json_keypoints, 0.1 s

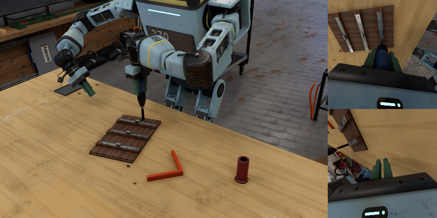R 348 -290 84, -16 62 -77, 15 -76 -64, 8. L 327 17 182, 0 1 -100, -100 0 0, 35. Base. Camera 1262 930 836, -66 -56 -50, -63 78 -3
{"right": {"points": [366.6, -363.7, 176.7, 345.7, -278.9, 93.2, 349.9, -300.1, 75.4]}, "left": {"points": [326.8, 16.7, 302.5, 299.4, 17.4, 182.4, 354.7, 17.2, 182.5]}, "base": [0.0, 0.0, 0.000]}

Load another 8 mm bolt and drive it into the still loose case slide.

{"right": {"points": [351.9, -388.5, 178.6, 336.3, -311.4, 86.8, 334.1, -335.8, 71.3]}, "left": {"points": [326.6, 16.5, 303.9, 316.6, 17.2, 183.9, 337.0, 17.1, 184.0]}}
